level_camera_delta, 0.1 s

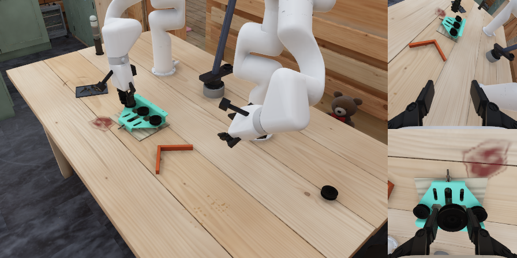R -266 688 1079, 7 99 -9, -67 11 73, 49. L 110 609 787, -51 60 62, 46 -41 78, 66. Camera 810, 0 62 79, 100 0 0

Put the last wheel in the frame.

R490525512509498508481 L550513483490496484500
